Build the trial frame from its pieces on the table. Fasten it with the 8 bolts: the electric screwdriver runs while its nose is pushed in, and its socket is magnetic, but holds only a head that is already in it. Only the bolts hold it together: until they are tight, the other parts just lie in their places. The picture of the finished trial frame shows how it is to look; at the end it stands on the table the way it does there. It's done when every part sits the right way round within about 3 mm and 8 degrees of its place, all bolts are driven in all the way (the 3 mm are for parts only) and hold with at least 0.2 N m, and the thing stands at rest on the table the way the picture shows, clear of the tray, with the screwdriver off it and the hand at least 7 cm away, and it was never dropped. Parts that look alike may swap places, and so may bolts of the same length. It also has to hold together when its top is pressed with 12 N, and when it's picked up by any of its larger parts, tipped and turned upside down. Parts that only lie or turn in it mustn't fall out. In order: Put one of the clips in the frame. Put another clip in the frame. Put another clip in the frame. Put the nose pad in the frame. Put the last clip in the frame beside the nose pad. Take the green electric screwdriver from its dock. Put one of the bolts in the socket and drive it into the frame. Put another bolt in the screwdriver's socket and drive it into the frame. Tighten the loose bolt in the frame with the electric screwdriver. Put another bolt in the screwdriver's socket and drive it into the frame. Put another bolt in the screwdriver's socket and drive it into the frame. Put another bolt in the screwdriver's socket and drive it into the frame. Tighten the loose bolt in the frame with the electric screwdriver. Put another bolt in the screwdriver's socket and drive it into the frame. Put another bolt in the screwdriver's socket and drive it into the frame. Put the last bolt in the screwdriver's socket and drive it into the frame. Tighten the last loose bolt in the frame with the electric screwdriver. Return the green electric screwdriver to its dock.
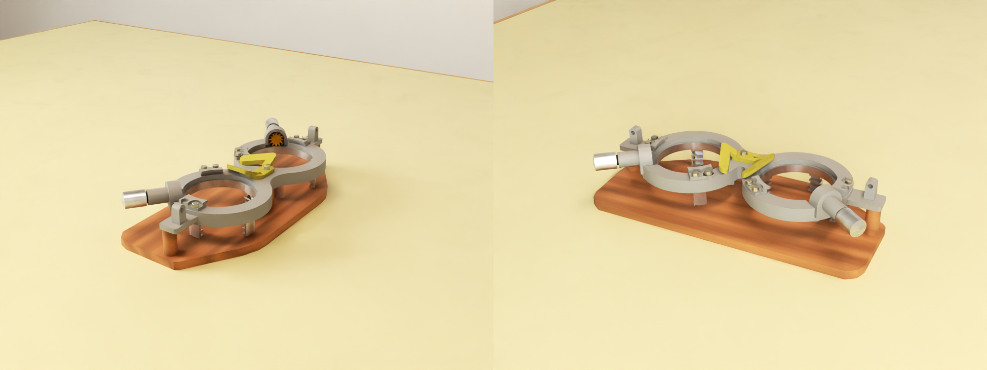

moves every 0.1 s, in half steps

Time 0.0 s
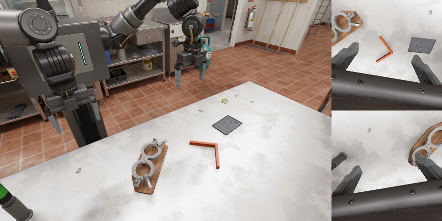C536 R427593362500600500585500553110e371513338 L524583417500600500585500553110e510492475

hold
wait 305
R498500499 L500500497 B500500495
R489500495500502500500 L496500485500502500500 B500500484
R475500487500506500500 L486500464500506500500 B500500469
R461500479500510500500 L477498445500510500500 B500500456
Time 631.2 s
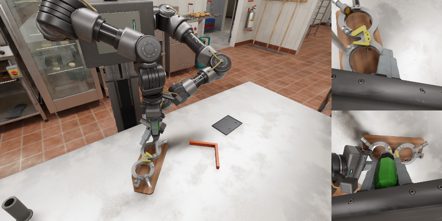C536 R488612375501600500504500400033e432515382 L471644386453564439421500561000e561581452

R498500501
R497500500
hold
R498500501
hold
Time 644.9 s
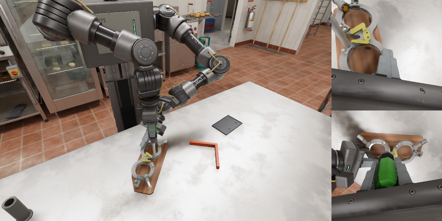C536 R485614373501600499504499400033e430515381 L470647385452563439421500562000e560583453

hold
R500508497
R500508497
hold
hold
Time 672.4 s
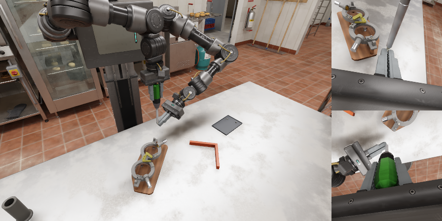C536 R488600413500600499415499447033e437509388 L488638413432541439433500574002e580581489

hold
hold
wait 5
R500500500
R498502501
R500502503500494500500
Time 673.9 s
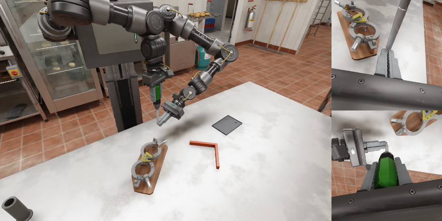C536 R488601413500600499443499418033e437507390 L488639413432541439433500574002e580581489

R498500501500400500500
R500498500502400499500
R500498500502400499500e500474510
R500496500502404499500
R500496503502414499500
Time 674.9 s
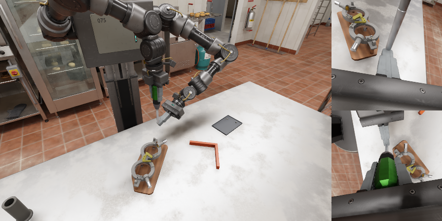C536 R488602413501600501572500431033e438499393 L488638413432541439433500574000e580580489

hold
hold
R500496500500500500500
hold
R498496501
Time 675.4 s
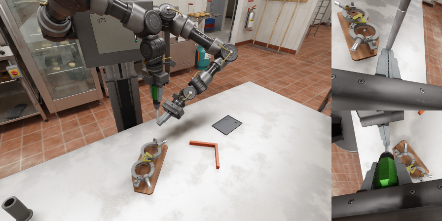C536 R488601413501600500572500431033e438499394 L488638413432541439433500574000e580580489

hold
hold
hold
hold
hold
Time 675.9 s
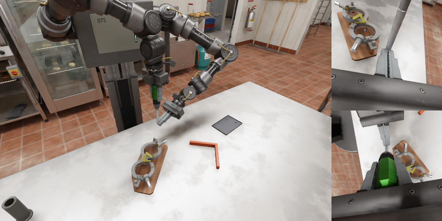C536 R488601413501600500572500431033e438499394 L488638413432541439433500574001e580580489

L498502501500500500515
L498502501500500500511
L500500500
hold
hold
L500502500
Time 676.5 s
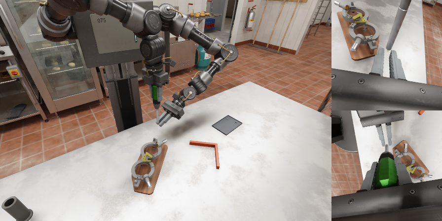C536 R488601413501600501572500431033e437499394 L488638413432541439433500574012e580580489

L503506503
R500494500 L504510505
R500490500 L505514506
R500484500 L506518508
R498482501 L506518508
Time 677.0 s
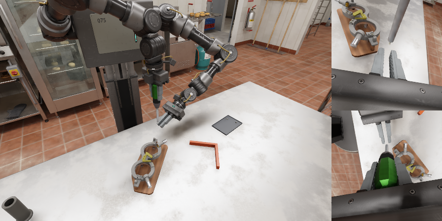C536 R488600413501600501572500431033e437498394 L489641414432540439433500574012e580581490

R498482501 L502514506
R498486501 L501508504
hold
hold
hold
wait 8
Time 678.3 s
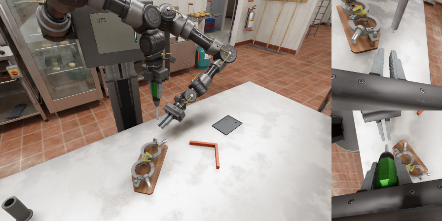C536 R488597413501600501572500431033e436496394 L490644415432541439433500574012e580582491

hold
L500500500
hold
hold
hold
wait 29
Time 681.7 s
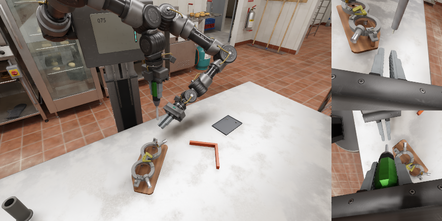C536 R488597413501600501572500431033e436496394 L490644415432541439433500574012e580582491

hold
hold
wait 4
R498498494500502500500 L503498503
R494500484500504500500 L505496506
R490502466500510500500 L506490501502498499500
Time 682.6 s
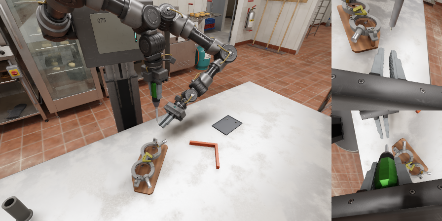C536 R487598411501600501570500429033e436496393 L491643416432541439433500574012e580582492

R486504452500516500500 L502480493503498497488e508484491
R479506434500522500500 L495470478505496496500
R475506420500528500500 L486464462508494494500
R471504412499530498500 L474464441508494491500
R471504409499530498500 L464468426508494491500
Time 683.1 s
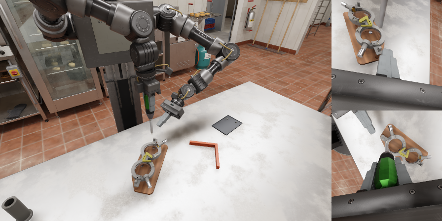C536 R481599391501600500551499414033e427499385 L487635406437548438430500571000e580578484

R475506407500530500500 L458478418509492492500
R477508407500532500500 L458490415511492491500e461488397
R476508405498532501500 L460498414509492490500
R473506405498532501500 L458504412509492490500
R474508410499530498500 L458514415511490491500
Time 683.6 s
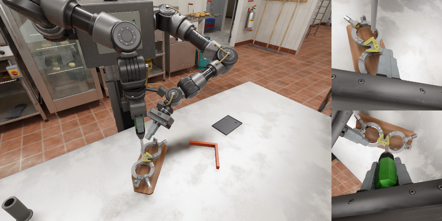C536 R475602367500600500527500404033e419504378 L477634384446557439425499566000e569576457

R474512415499528498500 L459522420509492492500
R478516430500524500500 L465530430506494492500
R485516445500520500500 L470534442505494493500
R489516462497514500500 L475530458
R492512475497508500500 L481524471500498497500
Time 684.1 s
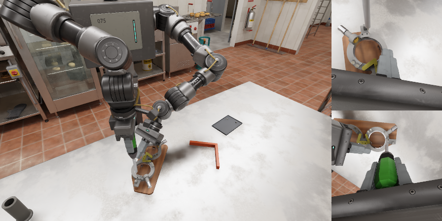C536 R470607349501600500506500400033e417511375 L468642366452564440421500562000e553578441

R497510490e499520493 L490516485
R499506498 L494508492
hold
hold
hold
hold
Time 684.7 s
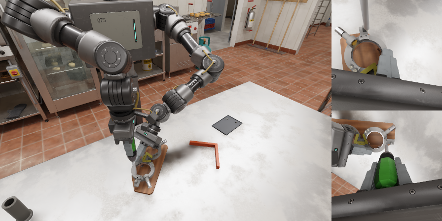C536 R470609348501600499505499400033e417514374 L466644364453564439421500561000e549579440

hold
hold
hold
hold
hold
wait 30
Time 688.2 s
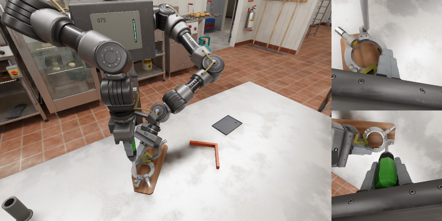C536 R470609348501600499505499400033e417514374 L466644364453564439421500561000e549579440

hold
hold
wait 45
R501498502
R503502503
R503506503
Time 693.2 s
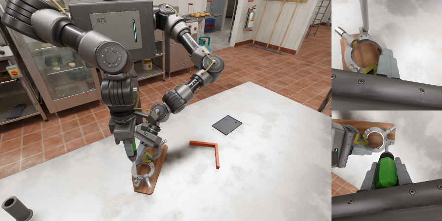C536 R470609348501600499505499400033e417514374 L466644364453564439421500561000e549579440

R504508502
R504508502
R501506502
R498502501
R498500501 L498500501
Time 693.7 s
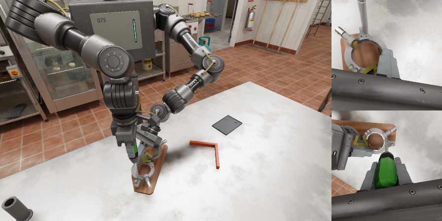C536 R470611348501600499505499400033e418516374 L466644364453564439421500561000e549579440

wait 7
R500498500
hold
R501500502
R501500502
R501500502
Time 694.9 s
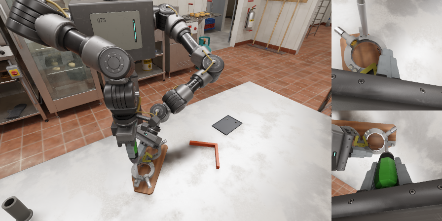C536 R471612348501600499505499400033e418517374 L466644364453564439421500561000e549579440

hold
R498500501
R498500501
R500500500
R500500500
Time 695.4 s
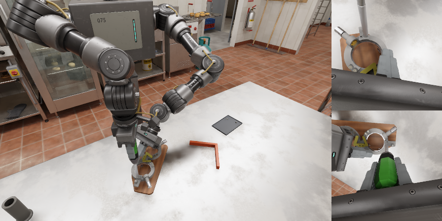C536 R471613348501600499505499400033e418517374 L466644364453564439421500561000e549579440

hold
R498500501
hold
R500500500
R500498500
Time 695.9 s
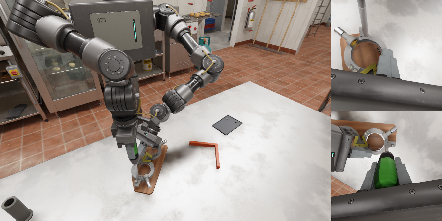C536 R471613348501600499505499400033e418517374 L466644364453564439421500561000e549579440

hold
hold
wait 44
R500498500 L501502502
R500502500 L500504503
R500504500 L500508503
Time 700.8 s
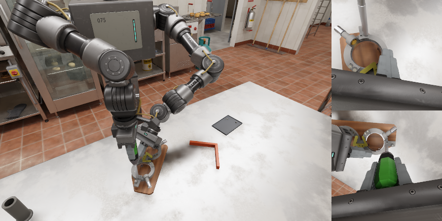C536 R471613348501600500505499400033e418518374 L466645364453564439421500561000e549579440

R501508502 L500510500
R501510502 L500510500
L500510500
L502508499
L502506499
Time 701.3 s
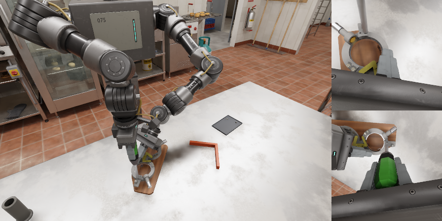C536 R471614348501600499505499400033e419518374 L466647364453564439421501561000e549581440

L500506500
L500508500
L501510502
R500506500
L501512502
hold
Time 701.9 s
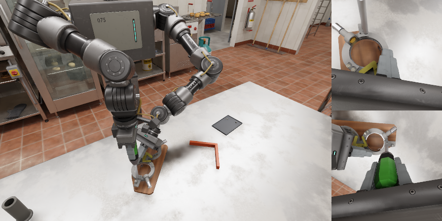C536 R471614348501600499505499400033e418518374 L466647364453563439421501561000e549581440

hold
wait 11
R500508500
R500510500
hold
hold
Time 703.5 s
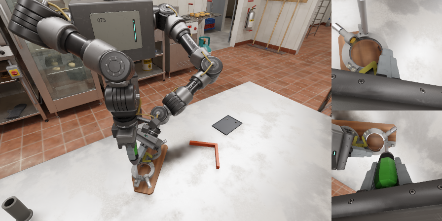C536 R471614349501600499505499400033e418518374 L466647364453563438421501561000e549581441

hold
hold
hold
hold
hold
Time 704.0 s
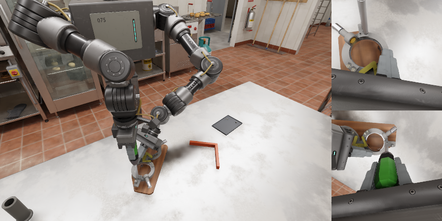C536 R471614349501600499505499400033e418518374 L466647364453563438421501561000e549581441

hold
hold
hold
hold
hold
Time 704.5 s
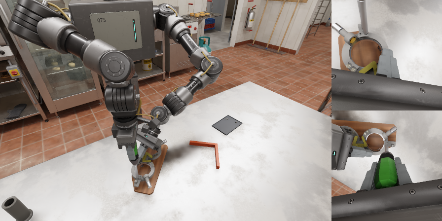C536 R471614349501600499505499400033e418518374 L466647364453563438421501561000e549581441

hold
hold
hold
hold
hold
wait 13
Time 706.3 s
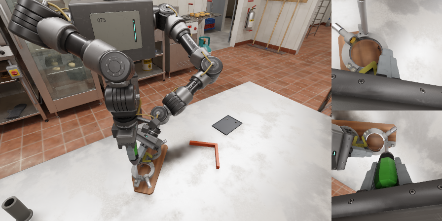C536 R471614349501600499505499400033e418518374 L466647364453563438421501561000e549581441

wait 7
R500506500
R500504500
R498500501
R498496501
R500492500
R500486500
